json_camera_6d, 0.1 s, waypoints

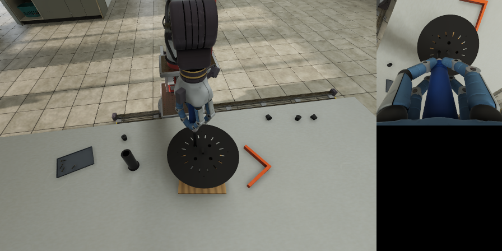R 17 -14 492, 4 64 76, 73 50 -46, 8, tips 18 -11 145, 18 13 145, -18 6 145, -18 -5 146. Base. Camera 672, -3 -62 -78
{"arm": {"position": [0.017, -0.014, 0.492], "rotation": [0.679, -0.577, 0.454, 0.733, 0.502, -0.458], "gripper": 0.008, "thumb": [0.018, -0.011, 0.145], "index": [0.018, 0.013, 0.145], "middle": [-0.018, 0.006, 0.145], "ring": [-0.018, -0.005, 0.146]}, "base": [0.000, 0.000, 0.000]}

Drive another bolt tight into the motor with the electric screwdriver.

{"arm": {"position": [0.017, -0.012, 0.495], "rotation": [0.679, -0.577, 0.454, 0.733, 0.502, -0.458], "gripper": 0.000, "thumb": [0.017, 0.006, 0.136], "index": [0.024, -0.014, 0.129], "middle": [-0.012, -0.012, 0.135], "ring": [-0.012, 0.015, 0.134]}, "base": [0.000, 0.000, 0.000]}
